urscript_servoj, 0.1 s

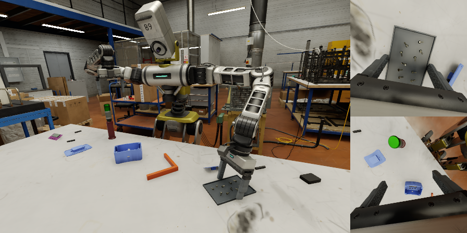R joints 119 66 -87 134 -60 103 11, 278 -226 304, 0 0 -100, -87 50 0, 110. L joints 82 74 -109 86 -80 51 -38, 437 434 17, 17 -18 -97, -70 -71 0, 96. Torso joints 378. Base. Camera 934 491 406, -86 -44 -28, -44 90 -5
servoj([2.0736, 1.1486, -1.5140, 2.3318, -1.0545, 1.7926, 0.1955]) # right
rq_move(0) # right
servoj([1.4301, 1.3001, -1.9068, 1.5028, -1.4044, 0.8925, -0.6665]) # left
rq_move(33) # left
set_torso([0.378])
set_base([0.000, 0.000, 0.0000])

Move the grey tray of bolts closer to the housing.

servoj([2.0565, 1.1297, -1.5186, 2.3310, -1.0713, 1.7771, 0.1765]) # right
rq_move(14) # right
servoj([1.4250, 1.2964, -1.9064, 1.4968, -1.4015, 0.8889, -0.6703]) # left
rq_move(1) # left
